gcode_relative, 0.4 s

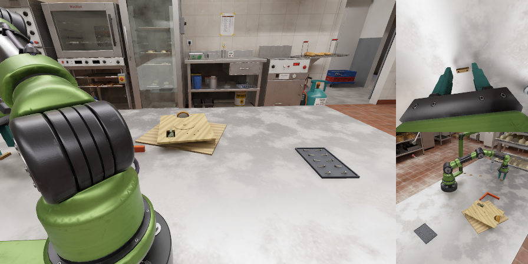R 340 468 36, 0 0 -100, -100 2 0, 46. Camera -174 -122 314, 90 -2 -43, -3 -100 -1

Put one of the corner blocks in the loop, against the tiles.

G91 G1 X0.2 Y1.5 Z-5.3
